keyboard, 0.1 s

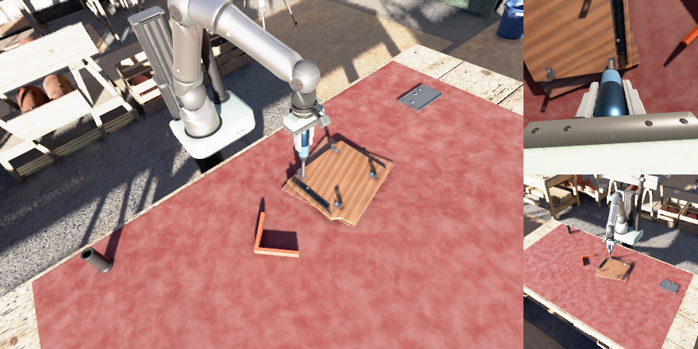R 35 631 613, -4 100 -3, -81 -5 -58, 32. Base. Camera 808, -11 77 62, 99 15 0

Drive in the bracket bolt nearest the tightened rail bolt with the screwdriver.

> a1 f1 s1 x31
